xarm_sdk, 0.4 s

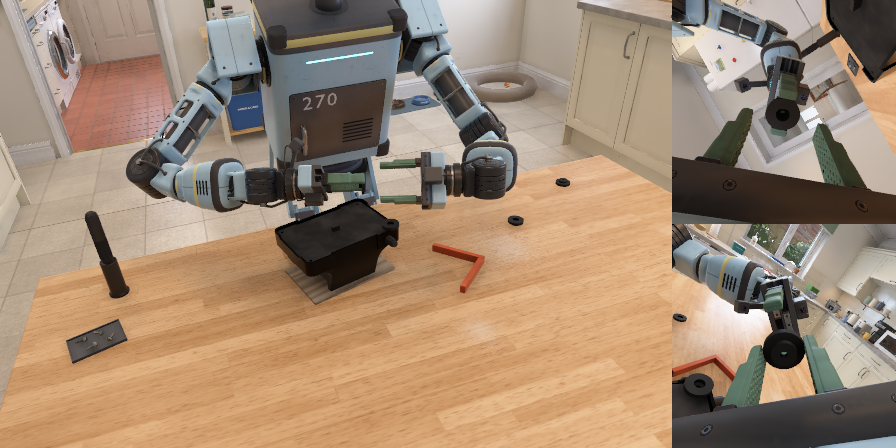R 472 -71 1035, 37 93 0, 65 -27 71, 39. L 490 -20 1032, -38 -93 -1, 66 -26 -71, 62. Base. Camera 1404 -366 1550, -82 21 -53, 29 95 -7
right.set_servo_cartesian([471.6, -71.4, 1034.6, 89.6, -45.0, 158.3])
right.set_gripper_position(304)
left.set_servo_cartesian([489.5, -20.0, 1032.2, -90.7, 45.1, 157.5])
left.set_gripper_position(483)
base.move(0.0, 0.0, 0.0)

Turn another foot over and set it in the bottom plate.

right.set_gripper_position(227)
left.set_servo_cartesian([485.9, -30.4, 1034.1, -90.7, 45.1, 157.5])
left.set_gripper_position(421)
base.move(0.0, 0.1, 0.0)
